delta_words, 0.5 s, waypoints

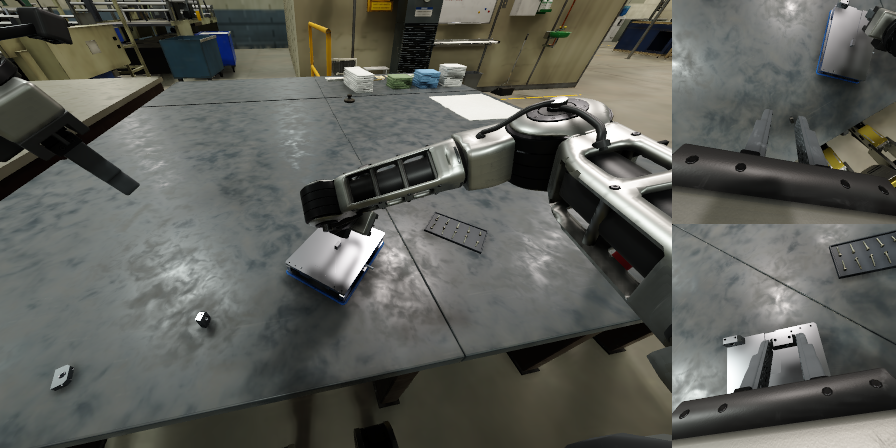R 57 368 413, 37 70 60, 85 0 -53, 31. L -286 163 266, 18 94 29, 85 0 -53, 30. Base. Head -10 42. Camera 457, 0 67 74, 100 0 0

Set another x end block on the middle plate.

R right 30 down 12 away 5 tipaway 0 close 31 B500500500
